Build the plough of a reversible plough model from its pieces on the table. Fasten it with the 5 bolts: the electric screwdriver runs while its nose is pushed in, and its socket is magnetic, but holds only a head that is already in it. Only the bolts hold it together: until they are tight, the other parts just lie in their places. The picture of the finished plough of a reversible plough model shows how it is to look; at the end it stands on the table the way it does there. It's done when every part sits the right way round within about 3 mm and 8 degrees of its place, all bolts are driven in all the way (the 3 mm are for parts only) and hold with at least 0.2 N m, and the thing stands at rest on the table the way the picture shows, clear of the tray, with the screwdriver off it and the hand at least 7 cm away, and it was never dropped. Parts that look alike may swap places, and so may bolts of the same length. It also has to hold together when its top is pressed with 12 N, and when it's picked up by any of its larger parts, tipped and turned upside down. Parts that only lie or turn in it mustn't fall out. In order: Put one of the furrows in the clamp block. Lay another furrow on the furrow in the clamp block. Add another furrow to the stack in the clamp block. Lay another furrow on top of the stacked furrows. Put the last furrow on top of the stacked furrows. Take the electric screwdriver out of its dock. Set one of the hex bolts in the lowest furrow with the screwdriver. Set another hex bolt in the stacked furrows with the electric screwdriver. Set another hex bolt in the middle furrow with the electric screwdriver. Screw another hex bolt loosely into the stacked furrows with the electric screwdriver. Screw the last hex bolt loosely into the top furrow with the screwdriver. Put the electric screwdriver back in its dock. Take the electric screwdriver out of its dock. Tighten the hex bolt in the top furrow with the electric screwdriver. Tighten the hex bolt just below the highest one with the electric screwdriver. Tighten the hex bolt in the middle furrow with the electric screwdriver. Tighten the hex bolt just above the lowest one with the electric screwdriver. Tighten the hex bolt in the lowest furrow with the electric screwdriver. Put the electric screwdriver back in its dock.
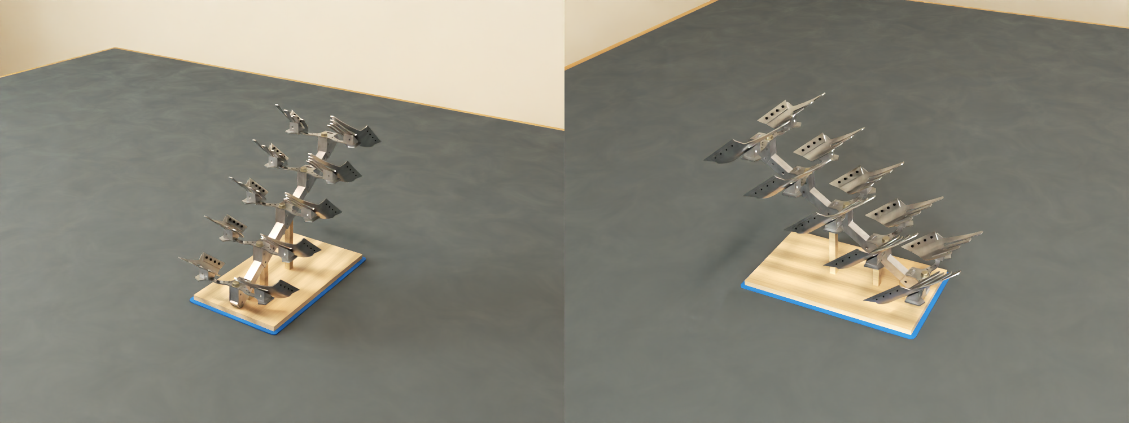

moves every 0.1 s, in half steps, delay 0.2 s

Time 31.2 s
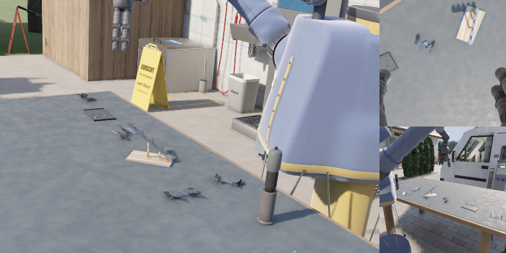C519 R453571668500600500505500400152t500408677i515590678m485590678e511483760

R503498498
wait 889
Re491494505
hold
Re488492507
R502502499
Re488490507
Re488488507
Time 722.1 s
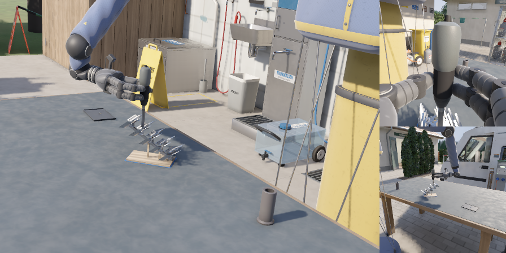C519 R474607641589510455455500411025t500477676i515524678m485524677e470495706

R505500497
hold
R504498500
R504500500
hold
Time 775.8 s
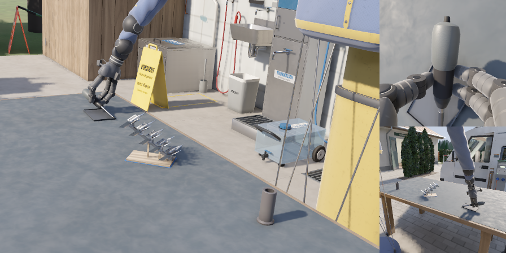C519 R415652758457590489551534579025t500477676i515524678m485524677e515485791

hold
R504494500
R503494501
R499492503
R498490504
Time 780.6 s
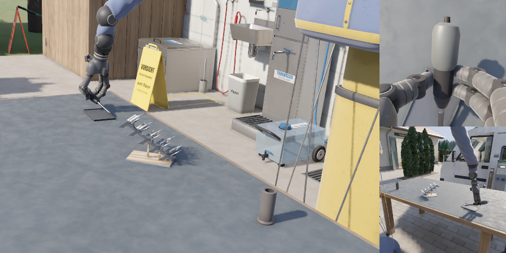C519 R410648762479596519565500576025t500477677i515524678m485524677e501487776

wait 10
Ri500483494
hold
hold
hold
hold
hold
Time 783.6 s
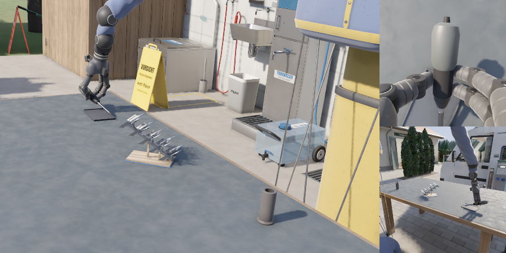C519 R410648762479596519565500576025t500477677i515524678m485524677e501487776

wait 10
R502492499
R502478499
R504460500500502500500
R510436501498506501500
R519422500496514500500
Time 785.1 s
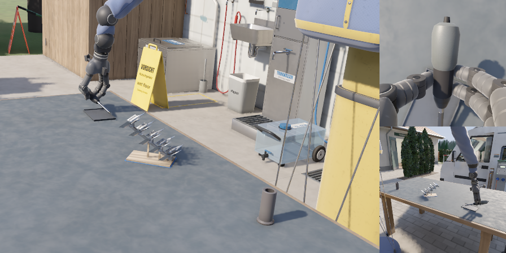C519 R409646762478596519565500576025t500477677i515524678m485524677e502486778

R538426501491534501500
R558442500485552502500
R572466496483560503500
R580486489483564503500
R583498478482564501500
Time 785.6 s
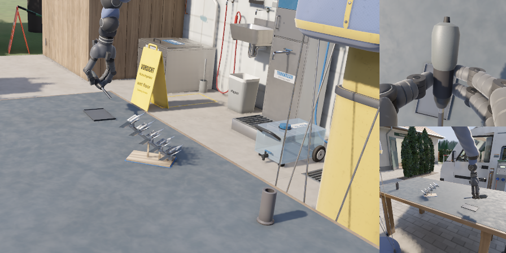C519 R421629762482597516588508547025t500477677i515524678m485524677e513478790

R585498470482564501500
R587498462484564500500
R590498452485564498500
R587496443486564497500
R586496434486566497500
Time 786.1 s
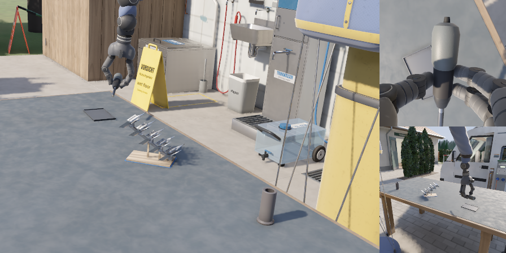C519 R444630752488599510598513487025t500477677i515524678m485524677e521475797

R584496426486566497500
R581492418488564496500
R577490411490564495500
R570486404490566495500
R562486397491566494500e467510473
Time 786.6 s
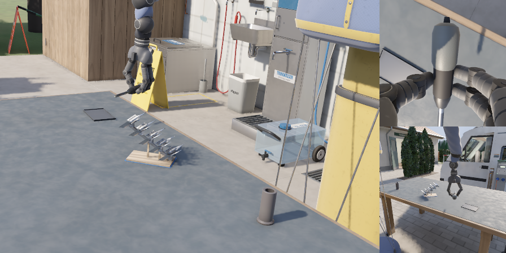C519 R464629734494600505576508435025t500477677i515524678m485524677e521476797

R554484392491564494500
R548478378490570492500
R540476377494568490500
R529474382494566490500
R521472380494566490500e446516441
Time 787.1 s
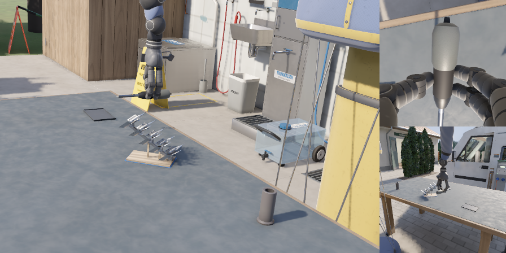C519 R479625701500600499517499401025t500477677i515524678m485524677e511480788

R512472381497566490500
R503470381497564490500
R496468385496564486500
R488464391494564483500
R483450398487556475500
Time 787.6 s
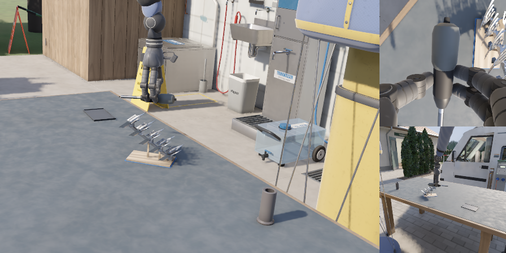C519 R481619672506600493462496408025t500477677i515524678m485524677e495485770

R484436412478544464500e489492486
R484428439467528457500
R486426462458514453500
R483428480450504453500
R480434486449500454500
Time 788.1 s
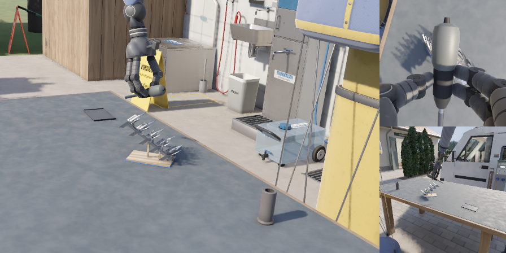C519 R477604648530590469427501431025t500477677i515524678m485524677e493484767

R476442491449500454500e502516499
R475450494449500454500
R473460498449500454500
R474474499452502455500
R476498503457502460500
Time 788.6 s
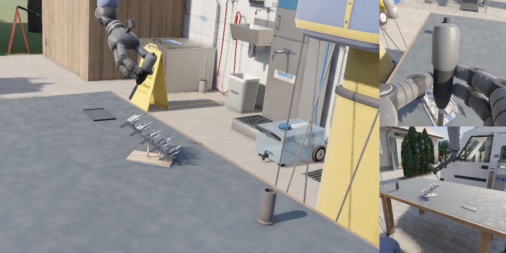C519 R471588643561547436427501431025t500477677i515524678m485524677e494490766

R483524503465500470500
R491544501477500481500
R500554500487502489500
R503544501
R505532501
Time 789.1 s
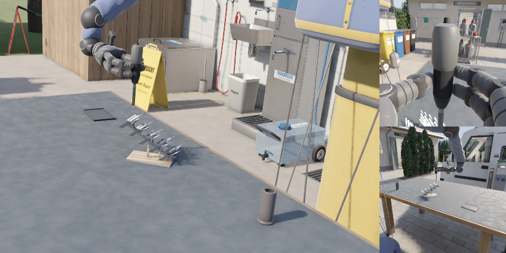C519 R466592643569507428427501431025t500477677i515524678m485524677e489504753

R505514501
hold
R503496501
hold
hold
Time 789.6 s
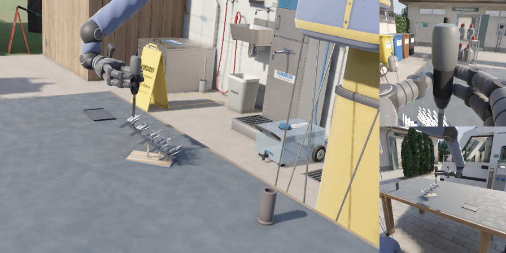C519 R466598643568505427427501432025t500477677i515524678m485524677e489507751

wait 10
Rm500484494
hold
hold
hold
hold
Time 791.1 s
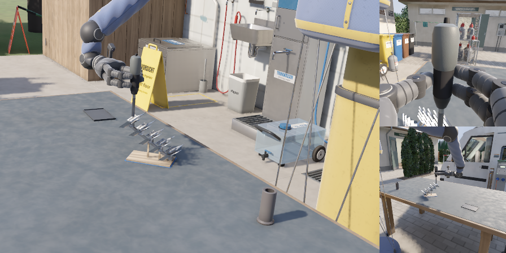C519 R466598643568506427427501432025t500477677i515524678m485524677e489507751

hold
hold
hold
hold
hold
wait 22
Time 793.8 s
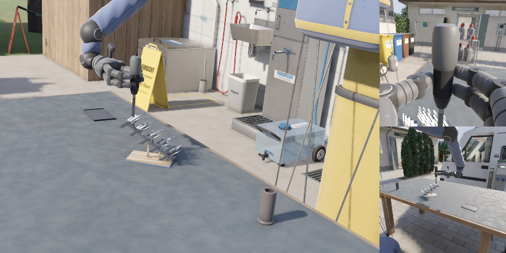C519 R466598643568506427427501432025t500477677i515524678m485524677e489507751

hold
hold
hold
Ri500484495
hold
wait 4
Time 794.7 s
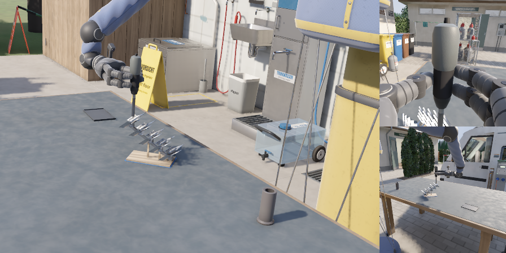C519 R466598643568506427427501432025t500477677i515524678m485524677e489507751

hold
hold
hold
hold
hold
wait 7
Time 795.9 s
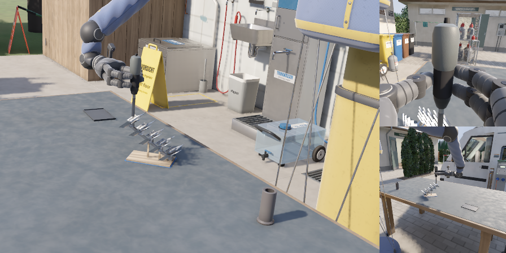C519 R466598643568506427427501432025t500477677i515524678m485524677e489507751

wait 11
Rm500485495
hold
hold
hold
hold
hold
hold
hold
hold
hold
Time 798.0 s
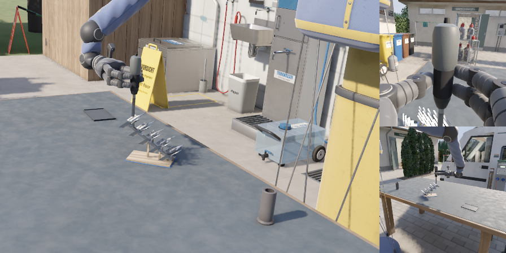C519 R466598643568506427427501432025t500477677i515524678m485524677e489507751

hold
hold
hold
hold
hold
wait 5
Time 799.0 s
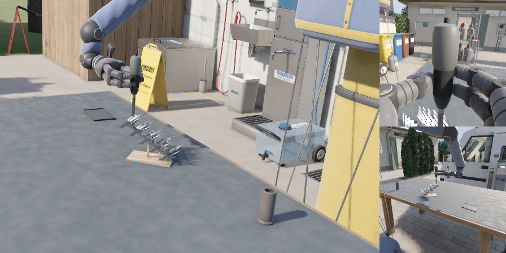C519 R466598643568506427427501432025t500477677i515524678m485524677e489507751

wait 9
R504498500
R504502500
R504504500497500499500
R503504498
R503504498
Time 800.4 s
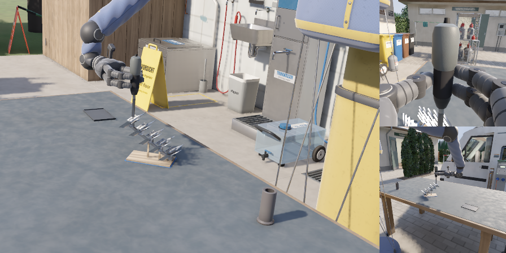C519 R466599644568505427427501432025t500477677i515524678m485524677e488508750

R504504500
R506504499
hold
R505498497
R503498498
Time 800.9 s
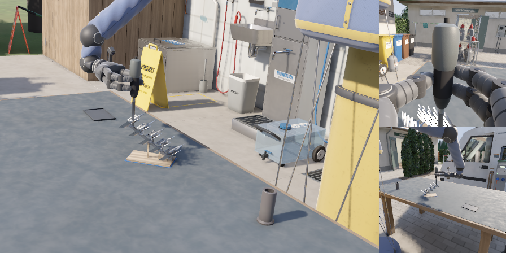C519 R466601643568504427427500432025t500477677i515524678m485524677e488509749

R504500500
hold
R504500500
hold
R503500498
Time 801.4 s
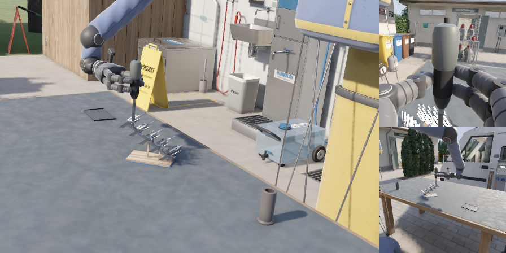C519 R466602643568504427427500432025t500477677i515524678m485524677e488509749

R503500498
Rt500521492
R504498500
hold
hold
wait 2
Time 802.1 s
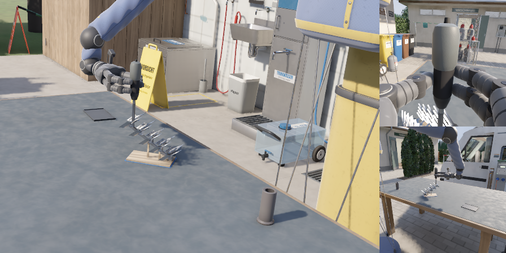C519 R466603643568504427427500432025t500477677i515524678m485524677e488510748

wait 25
R504500500
R504504500
R504504500
R503504498
hold
hold
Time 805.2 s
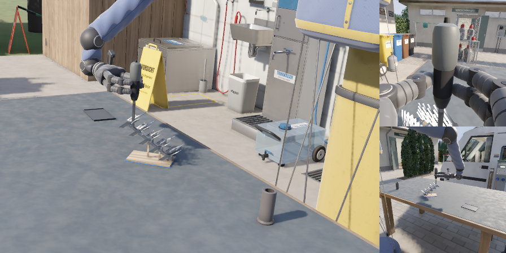C519 R466604643568504427427500432025t500477677i515524678m485524677e488510747

hold
hold
hold
hold
hold
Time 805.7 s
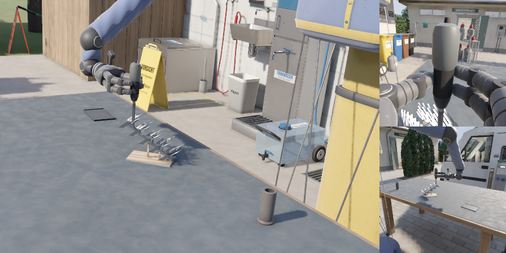C519 R466604643568504427427500432025t500477677i515524678m485524677e488510747

hold
R504496500
hold
hold
R505498497
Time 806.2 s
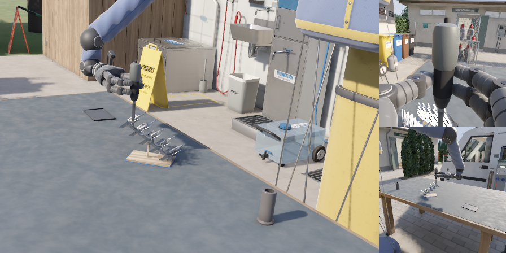C519 R466603643568504427427500432025t500477677i515524678m485524677e488510748

hold
hold
R504498500
hold
hold
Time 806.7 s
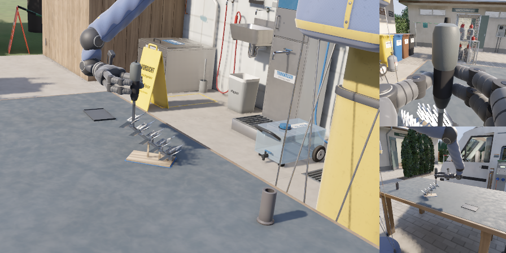C519 R466603643568504427427500432025t500477677i515524678m485524677e488510748

hold
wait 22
R514496496501500509500
R526496493503500521500
R535496495505500527500i500483494e515470545
R539496495507500531500
